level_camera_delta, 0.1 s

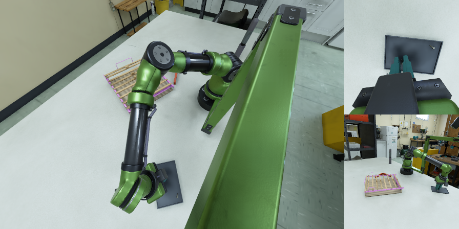R -40 500 -1, 23 97 12, 47 0 -88, 11. Camera 528, 0 88 47, 100 0 0

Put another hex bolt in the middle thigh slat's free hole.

R500506501500500500500
